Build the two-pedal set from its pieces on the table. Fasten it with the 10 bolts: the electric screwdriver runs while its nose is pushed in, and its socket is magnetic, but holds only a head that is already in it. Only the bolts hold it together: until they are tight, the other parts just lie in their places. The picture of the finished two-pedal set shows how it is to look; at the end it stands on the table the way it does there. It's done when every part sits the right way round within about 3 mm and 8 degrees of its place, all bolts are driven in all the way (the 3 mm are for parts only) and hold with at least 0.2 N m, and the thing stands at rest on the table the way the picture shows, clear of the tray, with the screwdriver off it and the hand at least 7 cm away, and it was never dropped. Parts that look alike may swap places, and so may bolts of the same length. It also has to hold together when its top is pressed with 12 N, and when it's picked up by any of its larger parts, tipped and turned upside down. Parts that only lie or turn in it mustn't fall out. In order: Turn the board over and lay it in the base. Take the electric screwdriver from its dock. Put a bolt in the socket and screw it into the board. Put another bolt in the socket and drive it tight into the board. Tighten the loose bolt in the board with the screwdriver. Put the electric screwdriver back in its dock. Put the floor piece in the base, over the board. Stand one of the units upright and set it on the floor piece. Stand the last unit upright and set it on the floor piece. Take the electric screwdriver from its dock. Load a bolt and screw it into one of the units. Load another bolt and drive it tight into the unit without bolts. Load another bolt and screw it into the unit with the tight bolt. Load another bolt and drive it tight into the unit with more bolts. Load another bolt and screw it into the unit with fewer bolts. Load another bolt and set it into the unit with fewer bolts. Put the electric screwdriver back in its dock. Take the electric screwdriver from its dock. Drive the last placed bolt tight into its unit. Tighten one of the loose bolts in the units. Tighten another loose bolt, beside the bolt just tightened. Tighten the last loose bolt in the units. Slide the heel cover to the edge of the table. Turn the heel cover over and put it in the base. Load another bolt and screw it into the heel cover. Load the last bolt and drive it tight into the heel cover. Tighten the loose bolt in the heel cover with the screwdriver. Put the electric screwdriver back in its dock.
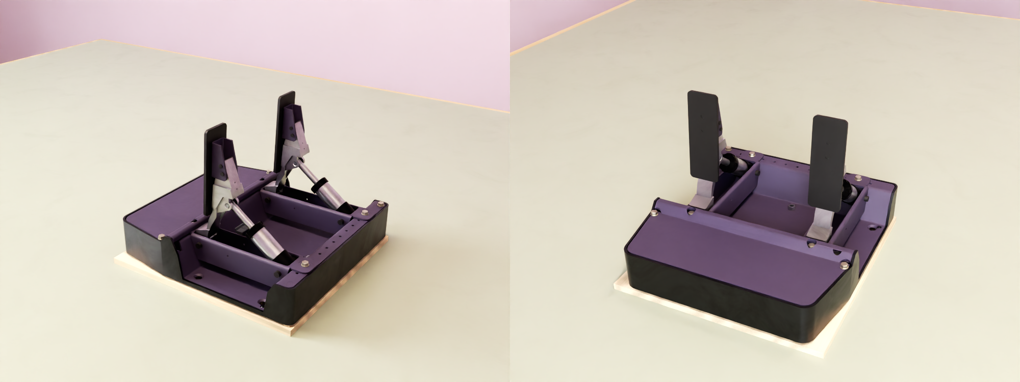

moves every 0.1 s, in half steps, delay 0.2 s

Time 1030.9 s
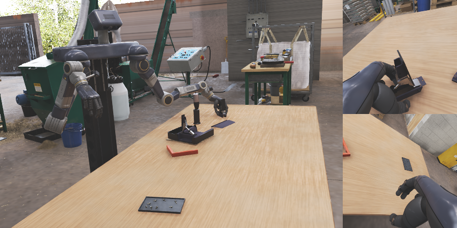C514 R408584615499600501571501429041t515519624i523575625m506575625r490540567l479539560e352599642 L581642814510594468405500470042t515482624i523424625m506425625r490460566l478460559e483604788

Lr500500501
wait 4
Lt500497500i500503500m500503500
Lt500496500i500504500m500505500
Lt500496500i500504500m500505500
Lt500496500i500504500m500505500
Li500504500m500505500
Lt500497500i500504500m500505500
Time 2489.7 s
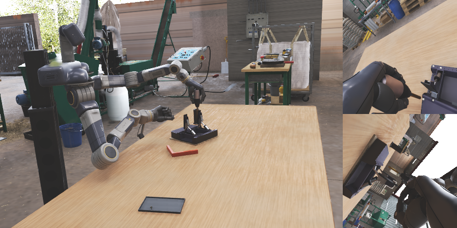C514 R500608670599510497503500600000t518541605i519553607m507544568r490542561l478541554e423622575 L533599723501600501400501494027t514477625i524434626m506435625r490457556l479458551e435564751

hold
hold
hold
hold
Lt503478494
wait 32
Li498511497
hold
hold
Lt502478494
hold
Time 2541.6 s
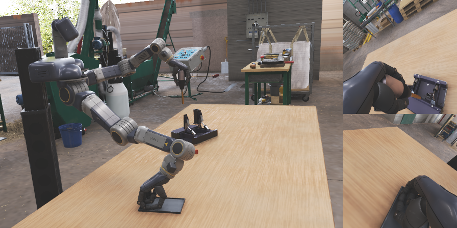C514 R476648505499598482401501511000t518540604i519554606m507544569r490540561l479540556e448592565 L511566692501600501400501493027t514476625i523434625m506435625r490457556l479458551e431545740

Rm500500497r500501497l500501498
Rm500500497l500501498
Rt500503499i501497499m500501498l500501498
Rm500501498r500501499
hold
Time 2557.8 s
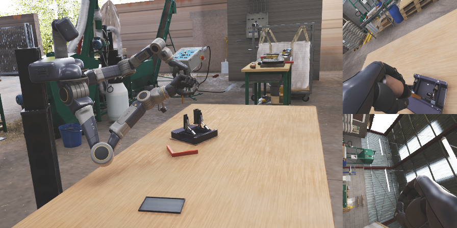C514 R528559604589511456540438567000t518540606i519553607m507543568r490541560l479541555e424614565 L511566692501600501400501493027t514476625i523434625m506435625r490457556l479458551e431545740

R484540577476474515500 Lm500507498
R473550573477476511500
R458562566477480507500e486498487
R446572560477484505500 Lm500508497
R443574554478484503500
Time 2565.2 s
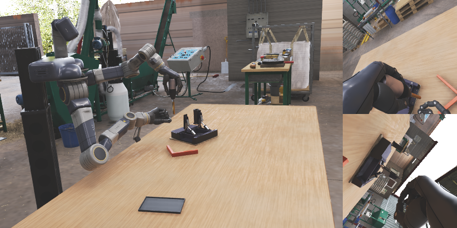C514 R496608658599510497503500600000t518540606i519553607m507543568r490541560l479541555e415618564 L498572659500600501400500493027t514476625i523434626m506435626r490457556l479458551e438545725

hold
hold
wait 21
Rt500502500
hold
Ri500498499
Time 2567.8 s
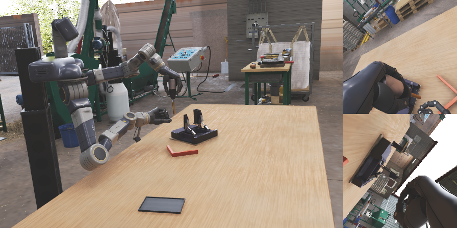C514 R496608658599510497503500600000t519540606i519553607m507543568r490541560l479541555e415618564 L498572659500600501400500493027t514476625i523434626m506435626r490457556l479458551e438545725

Rt500502499 Lt502478494
hold
hold
hold
hold
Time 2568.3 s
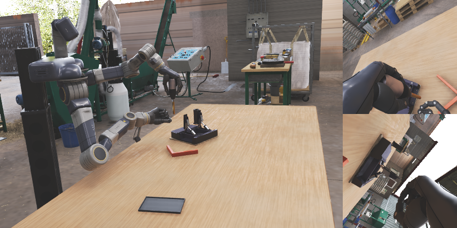C514 R496608658599510497503500600000t518541606i519553607m507543568r490541560l479541555e415618564 L498572659500600501400500493027t514476625i523434626m506435626r490457556l479458551e438545725

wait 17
Lt501478494
hold
hold
Lt502478494m500509496
hold
hold
hold
hold
hold
hold
Lt503478494
hold
hold
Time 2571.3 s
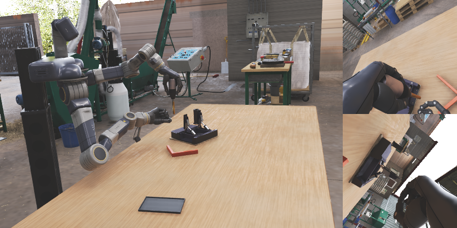C514 R496608658599510497503500600000t518541606i519553607m507543568r490541560l479541555e415618564 L498572659500600501400500493027t513476624i523434626m506435625r490457556l479458551e438545725

Rt499502498
hold
hold
hold
hold
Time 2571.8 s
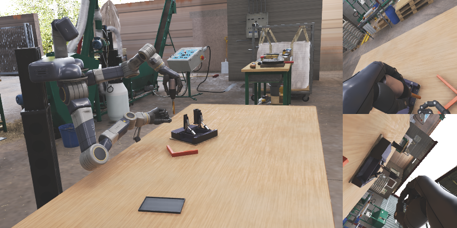C514 R496608658599510497503500600000t518541606i519553607m507543568r490541560l479541555e415618564 L498572659500600501400500493027t514476625i523434626m506435625r490457556l479458551e438545725

hold
L497498501
L497502503
L497504503
hold
Rt501503499
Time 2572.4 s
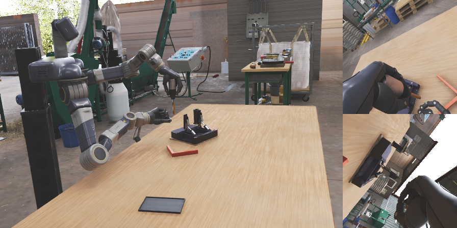C514 R496608658599510497503500600000t517541606i519553607m507543568r490541560l479541555e415618564 L498573660500600501400500493027t514476625i523434626m506435625r490457556l479458551e438546725

hold
hold
hold
hold
hold
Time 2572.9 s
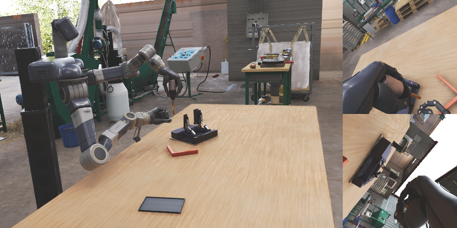C514 R496608658599510497503500600000t518541606i519553607m507543568r490541560l479541555e415618564 L498573660500600501400500493027t514476625i523434626m506435625r490457556l479458551e438546725

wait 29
Lm500508497
hold
hold
hold
hold
hold
hold
hold
hold
hold
L494498500500506500500
L485500495500518500500
L478504490500528500500e493508519
L476504490500530500500t503478494
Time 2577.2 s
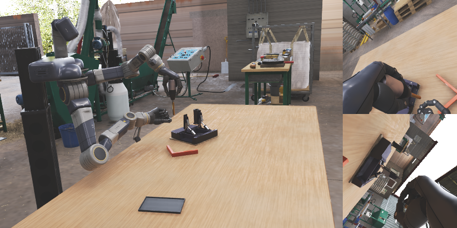C514 R496608658599510497503500600000t518541606i519553608m507543568r490541560l479541555e415618564 L497574659500600501400500500027t514476625i523434626m506435625r490457556l479458551e438547726

L479502493500524500500
L489500496500512500500
hold
hold
L497496501
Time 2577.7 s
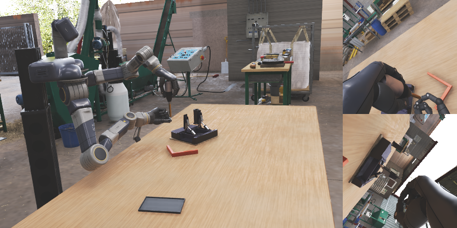C514 R496608658599510497503500600000t518541606i519553608m507543568r490541560l479541555e415618564 L494575657500600501401500516027t514476625i523434626m506435625r490457556l479458551e437549730

R497498501
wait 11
Ri500499500
hold
hold
hold
hold
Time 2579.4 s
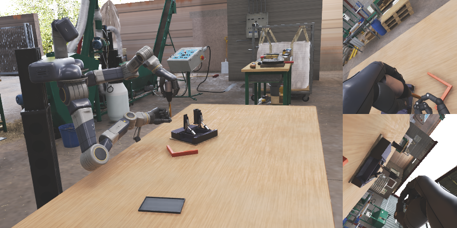C514 R496607658599510497503500600000t518541606i519553608m507543568r490541560l479541555e415618564 L494575658500600501401500516027t514476625i523434626m506435625r490457556l479458551e437548730

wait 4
L498498499
L498500499
L498502499
L499504502
L499502502
L499500502
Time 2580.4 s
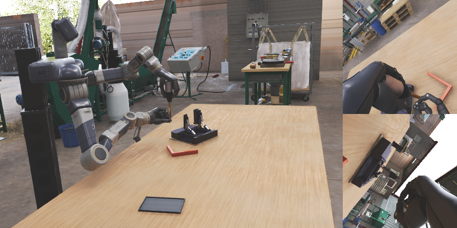C514 R496607658599510497503500600000t518541606i519553608m507543568r490541560l479541555e415618564 L494575657500600501401500516027t514476625i523434626m506435625r490457556l479458551e437549730

hold
L496500501
L496500501
hold
L497498501498496499500
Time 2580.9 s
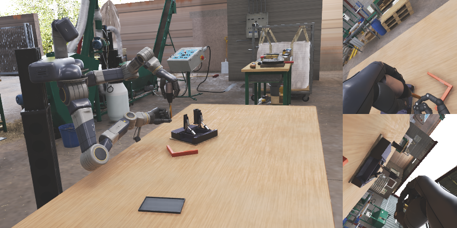C514 R496607658599510497503500600000t518541606i519553608m507543568r490541560l479541555e415618564 L494577658500600501401500516027t514476625i523434626m506435625r490457556l479458551e437550730

L497498501498488499500
L496498501500484500500
L496498501501482498500
L496498501501496498500
L494498498500518500500e496502511
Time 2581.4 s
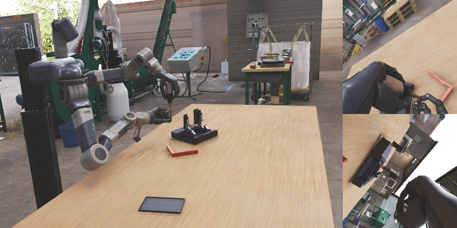C514 R496608658599510497503500600000t518541606i519553608m507543568r490541560l479541555e415618564 L494577658500600501400500509027t514476625i523434626m506435625r490457556l479458551e437549729

L496498499500532500500
L496498501500538500500
L496498501500534500500
Ri500498499 L496496501500528500500
L496496501498510499500
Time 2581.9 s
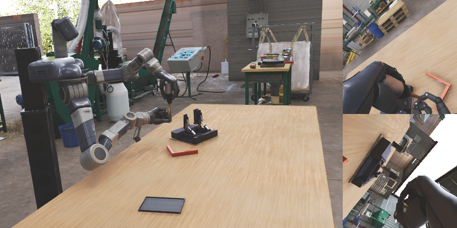C514 R496607658599510497503500600000t518541606i519553608m507543568r490541560l479541555e415618564 L494577657501600501403500525027t514476625i523434626m506435625r490457556l479458551e436551731

L497498503497486501500
L497498503499470502500e504482489
L497498501500464500500
L498498499500462500500
L499498502500462500500
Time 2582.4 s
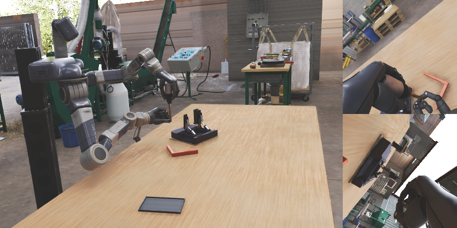C514 R496608658599510497503500600000t518541606i519553608m507543568r490541560l479541555e415618564 L494577658501600501402500522027t514476625i523434626m506435625r490457556l479458551e436550731

L499498502500470500500
L500498500502480501500
L499498497502498501500
L497498497500520500500
L496498499498534499500e492508525
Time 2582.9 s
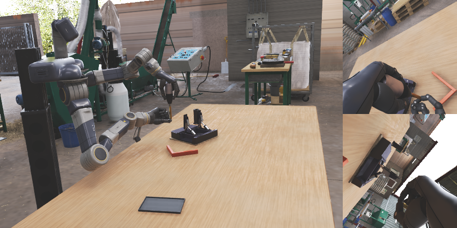C514 R496608658599510497503500600000t518541606i519553608m507543568r490541560l479541555e415618564 L494578658500600501400500496027t514476625i523434626m506435625r490457556l479458551e438548726

L496498501500540500500
L495496502500536500500
L495498502498526499500
L497498501498508499500
L497496501500488500500
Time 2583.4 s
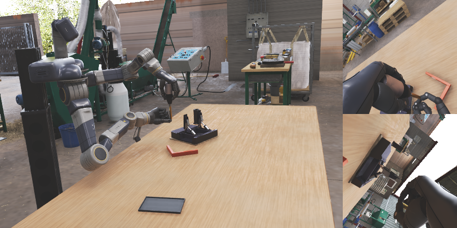C514 R496607658599510497503500600000t518541606i519553608m507543568r490541560l479541555e415618564 L494578657501600501403500524027t514476625i523434626m506435625r490457556l479458551e436551731

L497496501502478501500
L496496499500478500500
L498496499500484500500
L497494501
L497490501
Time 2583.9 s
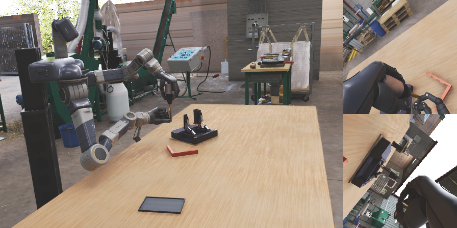C514 R496607658599510497503500600000t518541606i519553608m507543568r490541560l479541555e415618564 L494578658501600501401501516027t514476625i523434626m506435625r490457556l479458551e436550730

L497486501
L496482501
L497482501
Rt500501499 L504484501
L511484506e501486498
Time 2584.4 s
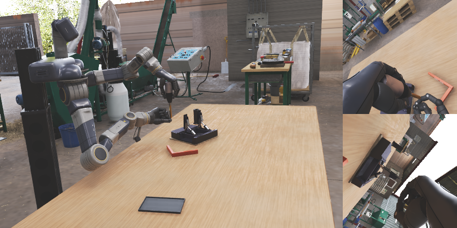C514 R496607658599510497503500600000t518542606i519553608m507543568r490541560l479541555e415618564 L494575658501600501401501513027t514476625i523434626m506435625r490457556l479458551e437549729

Re502500501 L494500500
hold
L492504499t502478494
hold
hold
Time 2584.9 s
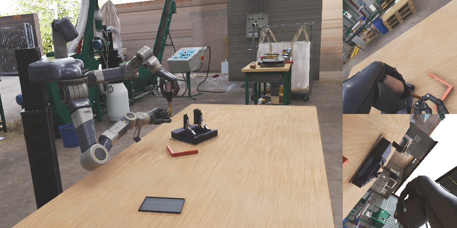C514 R496608658599510497503500600000t518541606i519553608m507543568r490541560l479541555e416618564 L494575658501600501401501513027t514476625i523434626m506435625r490457556l479458551e437548729

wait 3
L499494502
L515484505
L529476508
L521482507
hold
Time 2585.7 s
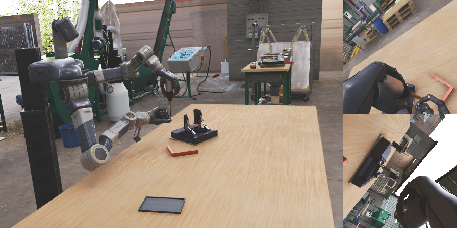C514 R496607658599510497503500600000t518541606i519553608m507543568r490541560l479541555e415618564 L497573658501600501401501513027t514476625i523434626m506435625r490457556l479458551e437547728

L497496501
hold
hold
hold
hold
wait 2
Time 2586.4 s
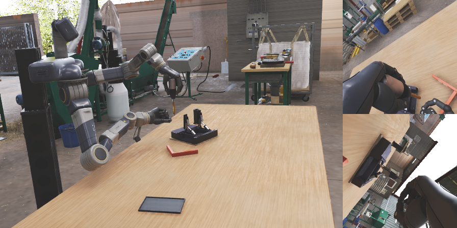C514 R496607658599510497503500600000t518541606i519553608m507543568r490541560l479541555e415618564 L499572659501600501401501513027t514476625i523434626m506435625r490457556l479458551e437547728

hold
hold
hold
hold
hold
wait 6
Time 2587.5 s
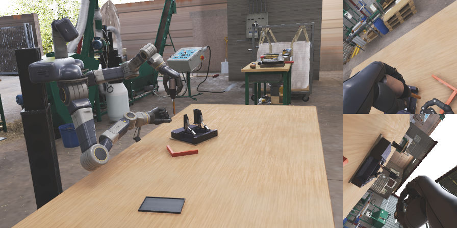C514 R496607658599510497503500600000t518541606i519553608m507543568r490541560l479541555e415618564 L499572659501600501401501513027t514476625i523434626m506435625r490457556l479458551e437547728

hold
hold
hold
hold
hold
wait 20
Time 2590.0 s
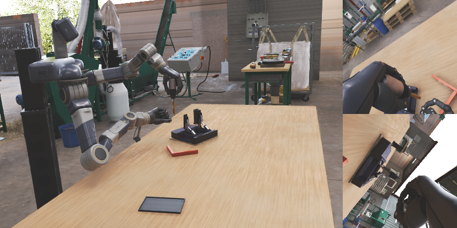C514 R496607658599510497503500600000t518541606i519553608m507543568r490541560l479541555e415618564 L499572659501600501401501513027t514476625i523434626m506435625r490457556l479458551e437547728

hold
hold
hold
hold
hold
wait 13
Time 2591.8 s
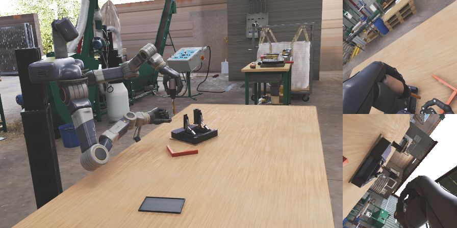C514 R496607658599510497503500600000t518541606i519553608m507543568r490541560l479541555e415618564 L499572659501600501401501513027t514476625i523434626m506435625r490457556l479458551e437547728

hold
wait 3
L497498501
L499504515500494500500
L499516534500486500500
L499528557500478500500
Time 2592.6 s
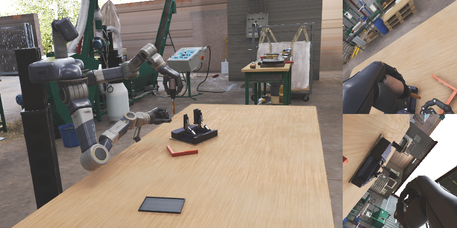C514 R496607658599510497503500600000t518541606i519553608m507543568r490541560l479541555e415618564 L499572659501600501401501513027t514476625i523434626m506435625r490457556l479458551e437547728

L501538577500470500500
L503542584498466499500e478520545
Re502500501 L504544582499466502500
L501542577499470502500
L500538568500472500500
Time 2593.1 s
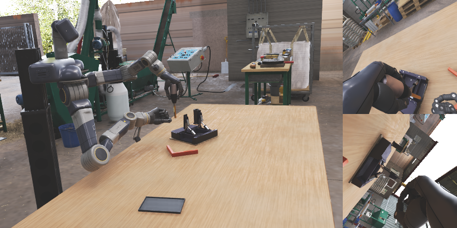C514 R496608658599510497503500600000t518541606i519553608m507543568r490541560l479541555e416619564 L500582677501600500401501487027t514476625i523434626m506435625r490457556l479458551e433552737

L499540551500478500500
L500538530500488500500
L499542515502494501500
L499544504
L498536499
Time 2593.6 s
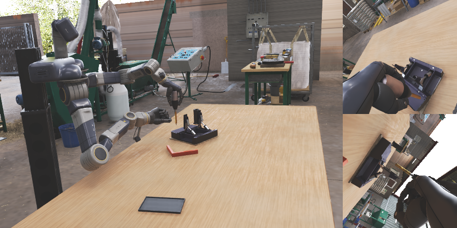C514 R496607658599510497503500600000t518541606i519553608m507543568r490541560l479541555e415618564 L500594691500600500405500468027t514476625i523434626m506435625r490457556l479458551e428558745

L497522501
L496508501
L497500501
hold
hold
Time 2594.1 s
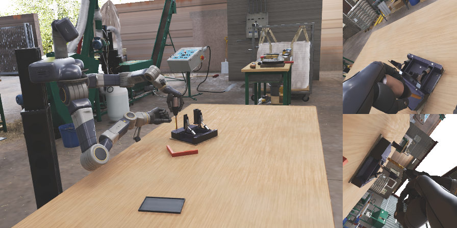C514 R496607658599510497503500600000t518541606i519553608m507543568r490541560l479541555e415618564 L500602691500600501405500468027t514476625i523434626m506435625r490457556l479458551e428563745

hold
hold
hold
hold
hold
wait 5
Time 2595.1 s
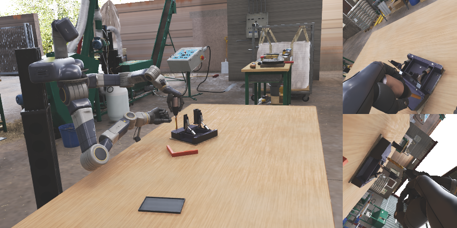C514 R496607658599510497503500600000t518541606i519553608m507543568r490541560l479541555e415618564 L500602692500600501405500468027t514476625i523434626m506435625r490457556l479458551e428563745

hold
hold
hold
hold
hold
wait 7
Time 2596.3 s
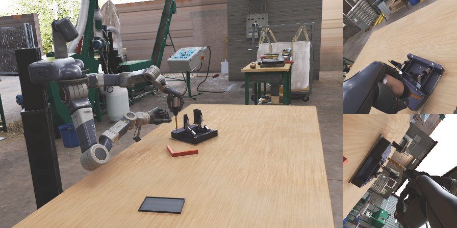C514 R496607658599510497503500600000t518541606i519553608m507543568r490541560l479541555e415618564 L500602692500600501405500468027t514476625i523434626m506435625r490457556l479458551e428563745

hold
hold
hold
hold
hold
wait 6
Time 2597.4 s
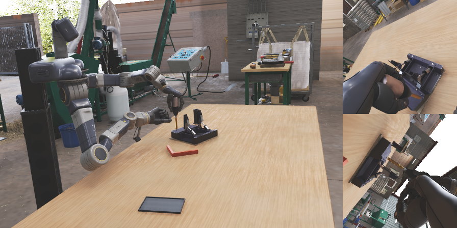C514 R496607658599510497503500600000t518541606i519553608m507543568r490541560l479541555e415618564 L500602692500600501405500468027t514476625i523434626m506435625r490457556l479458551e428563745

hold
hold
hold
hold
hold
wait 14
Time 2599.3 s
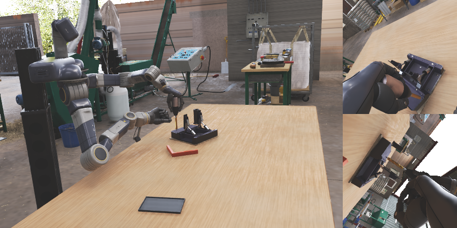C514 R496607658599510497503500600000t518541606i519553608m507543568r490541560l479541555e415618564 L500602692500600501405500468027t514476625i523434626m506435625r490457556l479458551e428563745

hold
hold
hold
hold
hold
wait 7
